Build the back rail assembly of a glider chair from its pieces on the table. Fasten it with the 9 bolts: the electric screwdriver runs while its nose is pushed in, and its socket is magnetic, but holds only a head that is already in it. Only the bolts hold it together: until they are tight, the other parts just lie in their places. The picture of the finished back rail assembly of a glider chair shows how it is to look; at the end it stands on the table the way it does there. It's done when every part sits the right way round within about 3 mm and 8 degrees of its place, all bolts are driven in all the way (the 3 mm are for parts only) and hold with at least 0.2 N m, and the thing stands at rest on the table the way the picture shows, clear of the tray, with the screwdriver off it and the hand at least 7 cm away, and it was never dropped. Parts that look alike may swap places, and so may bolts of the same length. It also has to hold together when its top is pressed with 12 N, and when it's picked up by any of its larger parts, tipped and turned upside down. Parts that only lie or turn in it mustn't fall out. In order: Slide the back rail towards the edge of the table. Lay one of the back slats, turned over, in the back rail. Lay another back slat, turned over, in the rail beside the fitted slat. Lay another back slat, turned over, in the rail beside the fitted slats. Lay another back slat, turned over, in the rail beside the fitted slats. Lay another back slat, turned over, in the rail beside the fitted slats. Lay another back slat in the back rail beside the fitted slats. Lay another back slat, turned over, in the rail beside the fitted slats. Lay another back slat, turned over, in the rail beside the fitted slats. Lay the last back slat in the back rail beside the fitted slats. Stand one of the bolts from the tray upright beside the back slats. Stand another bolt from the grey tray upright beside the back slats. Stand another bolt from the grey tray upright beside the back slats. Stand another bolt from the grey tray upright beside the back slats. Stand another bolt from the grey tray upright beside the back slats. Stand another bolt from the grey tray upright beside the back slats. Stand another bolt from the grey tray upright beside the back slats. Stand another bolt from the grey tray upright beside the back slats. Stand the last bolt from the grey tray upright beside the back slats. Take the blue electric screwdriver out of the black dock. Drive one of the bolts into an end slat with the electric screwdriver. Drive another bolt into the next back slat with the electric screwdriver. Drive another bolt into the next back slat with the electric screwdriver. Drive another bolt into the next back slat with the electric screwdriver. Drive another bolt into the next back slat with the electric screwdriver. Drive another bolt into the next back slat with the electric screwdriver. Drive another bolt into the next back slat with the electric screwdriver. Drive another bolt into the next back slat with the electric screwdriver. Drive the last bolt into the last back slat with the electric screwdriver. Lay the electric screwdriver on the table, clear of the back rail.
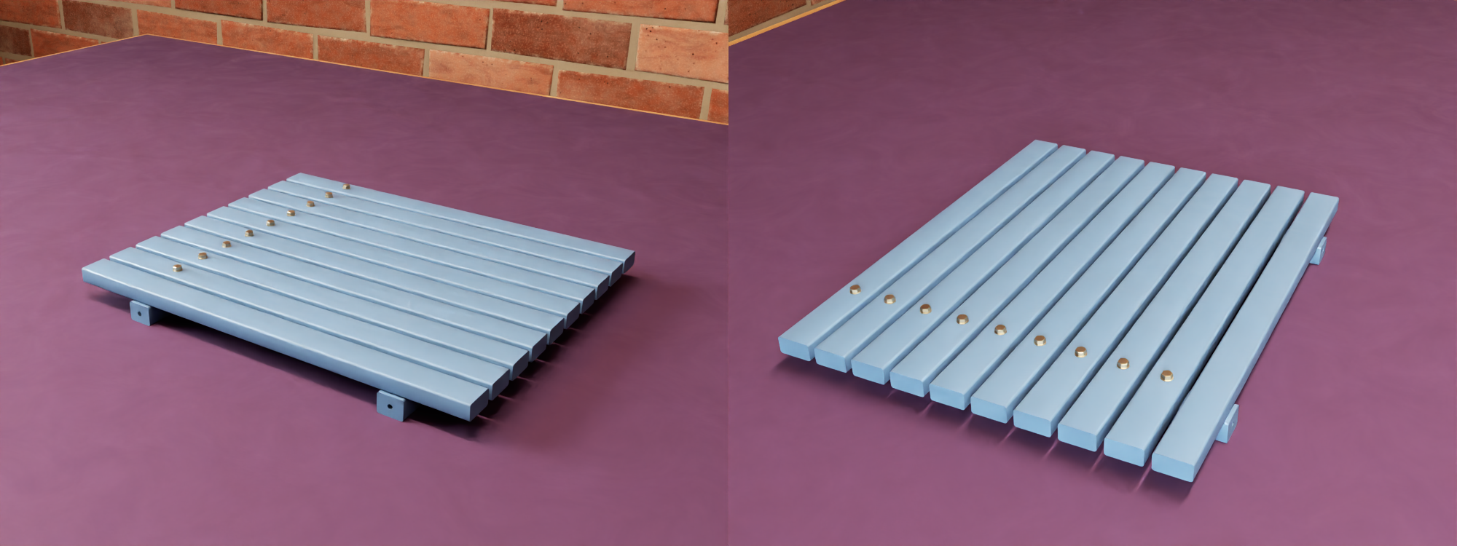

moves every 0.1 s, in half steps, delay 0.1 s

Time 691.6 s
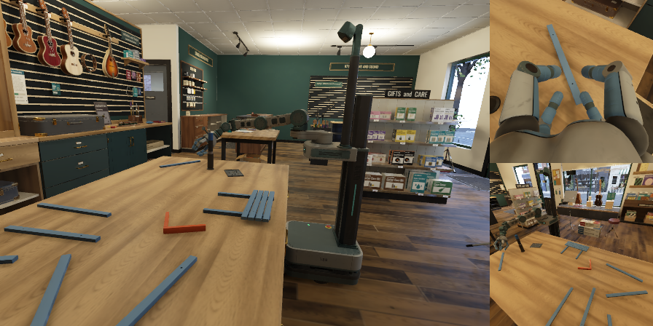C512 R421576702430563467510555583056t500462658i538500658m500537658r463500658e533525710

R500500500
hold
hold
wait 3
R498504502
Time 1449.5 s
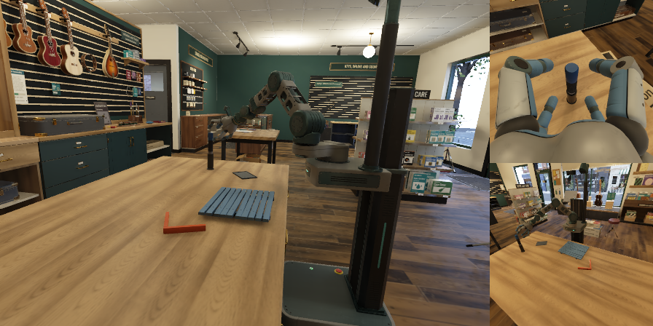C512 R458541649429550550570561537090t500445657i554500658m500554658r446500658e541470569

R475558517e475544528
R475560517
R478560514
R484550513
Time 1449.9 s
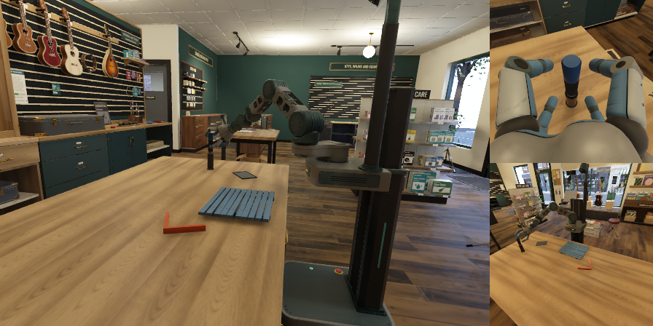C512 R453553653429550550570561537090t500445657i554500658m500554658r446500658e535479576

R485538511
R490526507
R493516505
R497510503
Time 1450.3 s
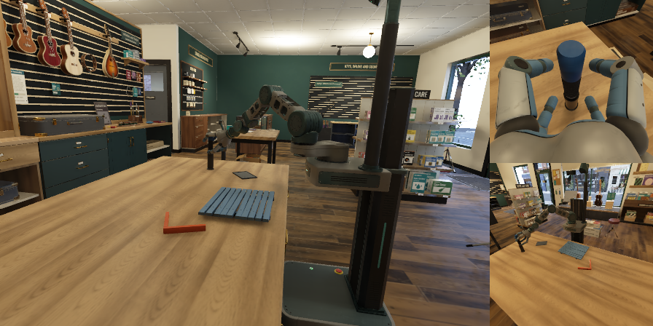C512 R451560655429550550570561537090t500445657i554500658m500554658r446500658e533484579

R498506501
R498504501
hold
hold
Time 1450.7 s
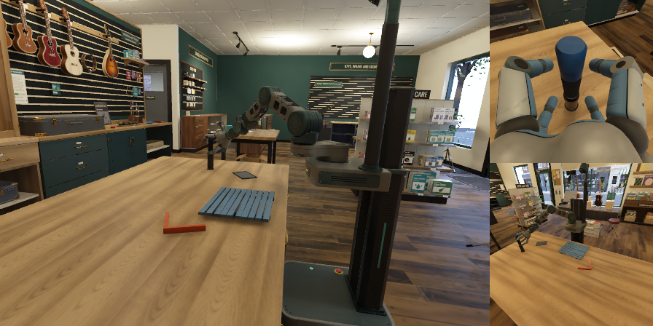C512 R450561655429550550570561537090t500445657i554500658m500554658r446500658e532484579

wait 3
Rt500505500i495500500m500495500r505500500
hold
Rt500505500i495500500m500495500r505500500
Rt500505500i495500500m500495500r505500500
Rt500505500i495500500m500495500r505500500
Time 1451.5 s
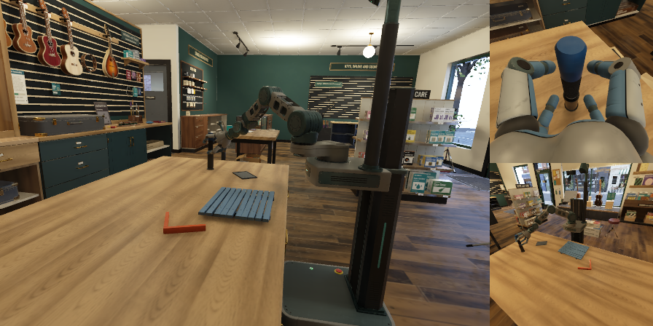C512 R450561655429550550570561537077t500452657i548500658m500548658r452500658e532484579

Rt500505500i494500500m500495500r506500500
Rt500505500i494500500m500494500r506500500
Rt500505500i494500500m500494500r506500500
Rt500505500i494500500m500494500r506500500
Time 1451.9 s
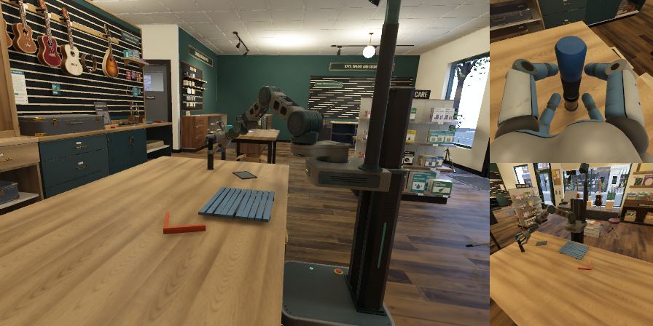C512 R450561655429550550570561537065t500458657i542500658m500542658r458500658e532484579

Rt500505500i494500500m500494500r506500500
Rt500505500i494500500m500494500r506500500
Rt500505500i494500500m500494500r506500500
Rt500505500i494500500m500494500r506500500
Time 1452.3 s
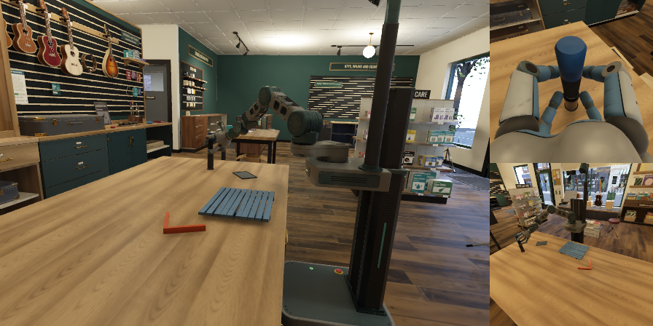C512 R450561655429550550570561537052t500464657i535500658m500535658r465500658e532484579

Rt500505500i494500500m500494500r506500500
Rt500505500i494500500m500494500r506500500
Rt500505500i494500500m500498500r501500500
Rt500501500i498500499m500498499r503500499
R500500500t500503499i493500497m500492497r509500497
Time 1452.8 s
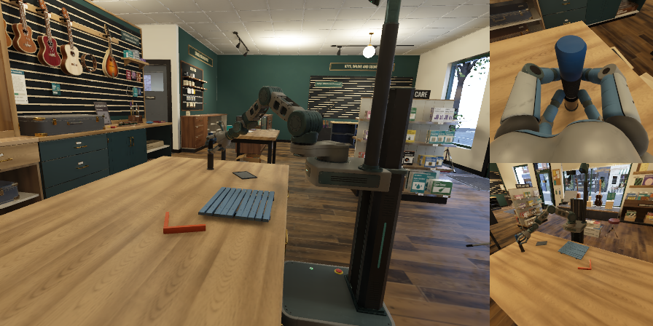C512 R450560655429550550570561537042t500470658i530500658m500531658r469500658e532484579

Rt500507497i487500494m500486494r515500494
Rt500510496i484500493m500482493r518500493
hold
Rr517500493
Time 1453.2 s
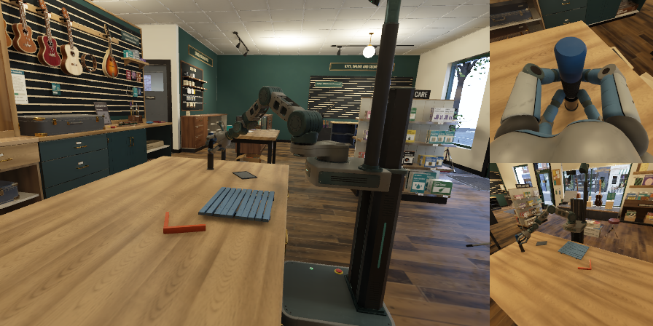C512 R450561655429550550570561537039t500471657i528500657m500529657r470500658e532484579

Rt500508497
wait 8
R500498500
R500496500
R501488502
R501478502r518501493
R501466502m499484493
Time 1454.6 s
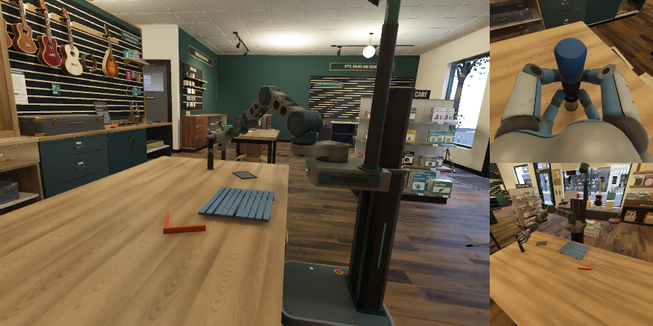C512 R450559655429550550570561537038t500472657i528500657m500529657r470500658e533483579

R498452501i486501494m499484493
R500440500i486501494m499484493r517501492
R502428499i486501494m499484493r517501492
R503426497i486501494m499484493r517501492
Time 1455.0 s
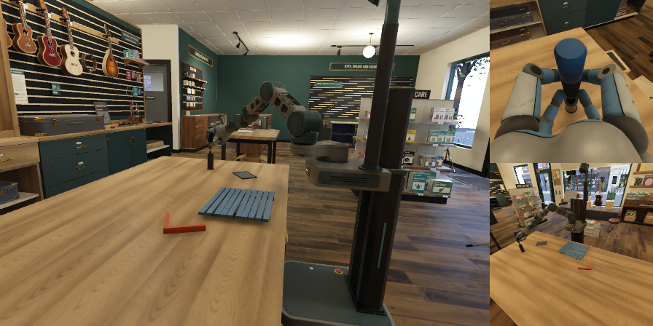C512 R450547655429550550570561537038t500472656i528500657m500529657r471500658e535477576

R503430492i486501495m499484493r517501493
R509442481i486501495m499484493r517501493
R519456468i486501495m499484493r517501493e520474461
R527480452i486501494m499484493r517501493
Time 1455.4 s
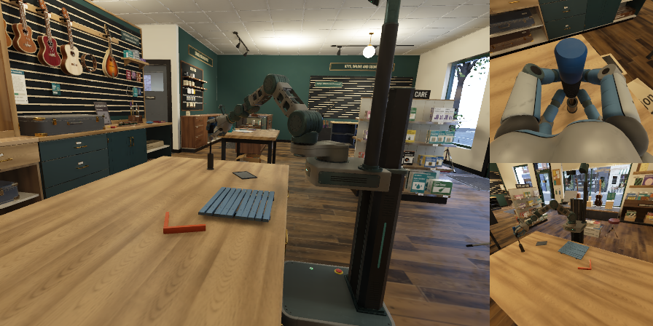C512 R453535652429550550570561537038t500472656i528500657m500529657r471500657e539470569

R535504435500498500500i486501494m499484493r517501493
R540530431500494500500i486501494m499484493r517501493
R539542429500492500500i486501494m499484493r517501493
R538552432500492500500i486501494m499484493r517501493
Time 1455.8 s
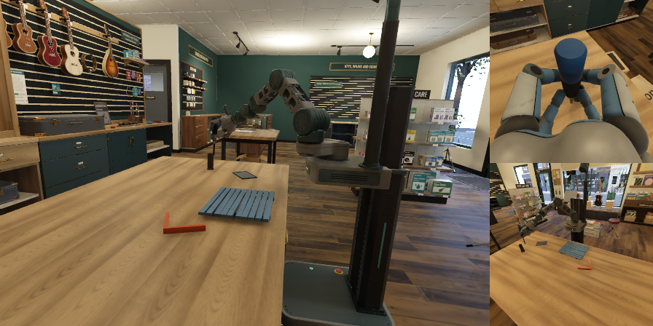C512 R461539637427550547568561540038t500472656i527500657m500529657r471500657e545466561

R536558432500492500500i486501495m499484493r517501493
R531558441499494498500i486501495m498484493r517501493
R526554454499494498500i486501495m498484493r517501493
R517548469i486502494m498484493r517502493
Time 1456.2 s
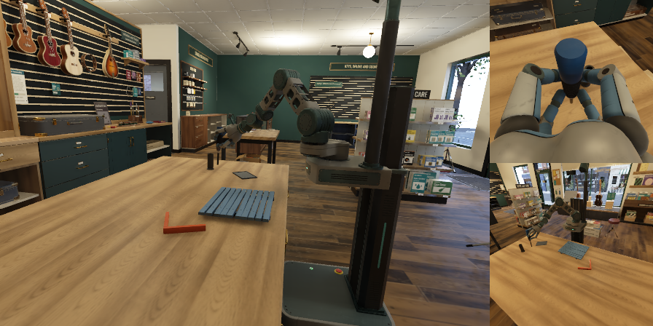C512 R467551624425550544566561543038t500472656i527500657m500529657r471500657e547467559

R508544483500498500500i486502494m498484493r517502493
R503538492i486502494m498484493r517502493
R501532497i486502494m498484493r517502493
R502524499i486502494m498484493r517502493
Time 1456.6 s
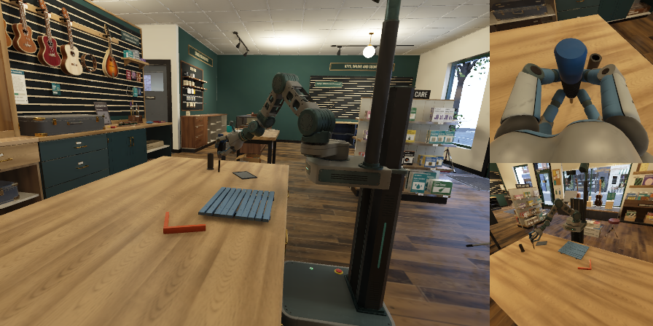C512 R468560622425550543566561544038t500472656i527500657m500529657r471500657e546472562

R501516497t500507497i486502494m498484493r517502493
R500508500i487502494m498484493r517502493
R500506500i487502494m498483493r517502493
Ri487502495m498484493r517502493
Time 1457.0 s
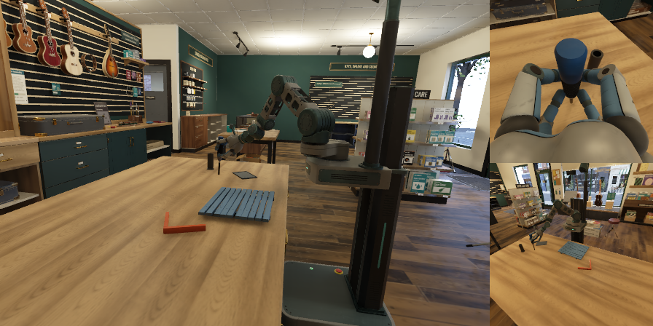C512 R468562622425550543566561544038t500472656i528500657m500529657r471500657e546473563

Ri486502494m498484493r517502493
Ri486502495m498484493r517502493
Ri486502495m498484493r517502493
Ri486502495m498484493r517502493
Ri486502494m498484493r517502493
R500498500i487502495m498484494r516502494
R500500500t500503499i494501498m499492497r508501497
Rt500499500i501500500m500501500r499500500
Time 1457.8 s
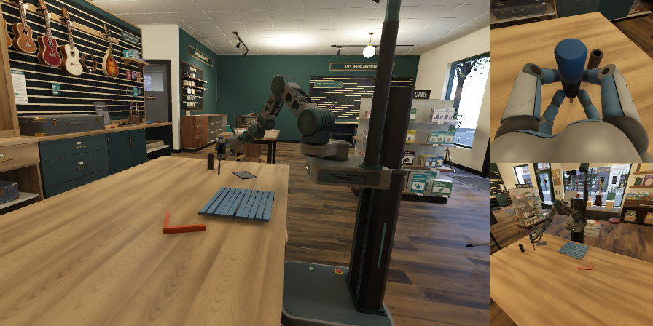C512 R468562622425550543566561544039t500471656i528500657m500529657r470500657e546473563

R500500500499500498500t500498500i502500500m500502500r498500500
R499500503496500495500t500499500m500501500r499500500
R498500501493500490500
R498500501490500482500
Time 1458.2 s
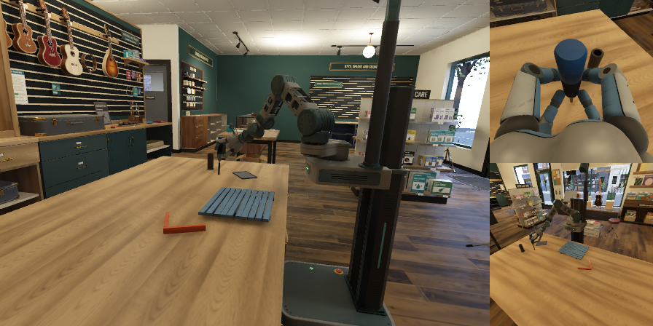C512 R468562622427554542568560542042t500470656i530500657m500531658r469500658e545472563

R496498502488500477500
R496496502484500472500t500501500
R496496502482500468500
R497494503482500468500t500501500
